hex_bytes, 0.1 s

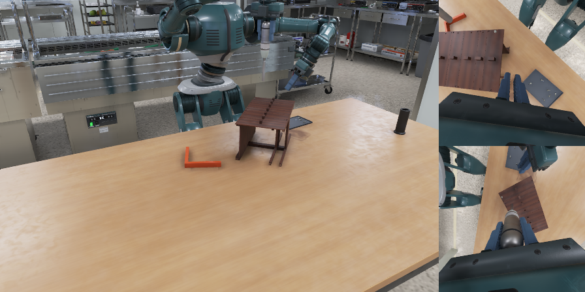R 175 206 1321, 0 100 1, 86 0 -51, 34. L 293 422 1389, -52 85 -2, 41 28 87, 9. Base. Camera 621, 0 45 89, 100 0 0

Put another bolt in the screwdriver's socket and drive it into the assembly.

800800800800800800FFF7C48B589779772F964E9B800800800
